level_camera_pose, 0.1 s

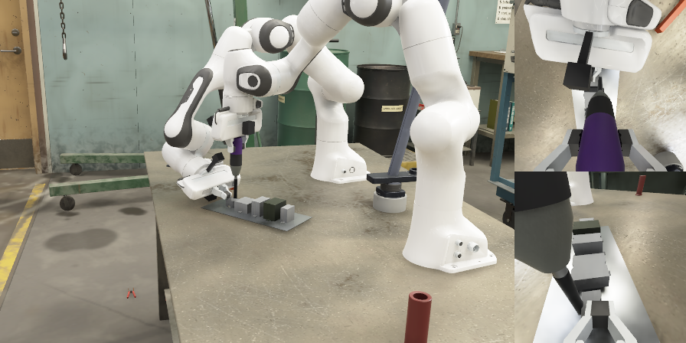R -87 542 1643, 69 34 -64, -68 3 -73, 0. L -55 394 1650, -2 100 1, 58 0 82, 37. Camera 1346, 0 27 96, 100 -1 0
R478636661569534436432503427000 L486598663498600501558500582037

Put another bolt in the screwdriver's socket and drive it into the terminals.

R478636661569535437432503427000 L487599662499600500558500582000
